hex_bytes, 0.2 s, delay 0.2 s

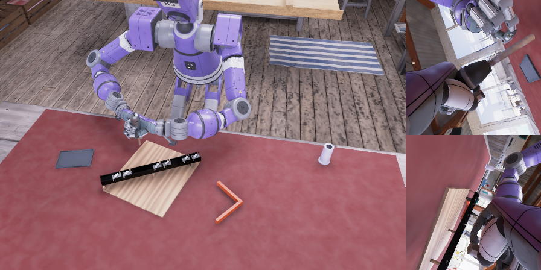R -292 1001 1003, 5 25 -97, 100 0 5, 0, tips 18 40 106, 20 51 108, 7 45 64, -10 42 58. L -316 893 918, -85 13 -51, 53 21 -82, 0, tips 36 -63 103, 20 -36 70, 6 -35 69, -9 -32 64. Base. Camera 1082, 0 70 72, 100 1 0

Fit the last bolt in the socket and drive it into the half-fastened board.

800800800800800800FFF8008008008008008008008008008008008007587537E37678058E9FFF800800800800800800800800800800800800800800800
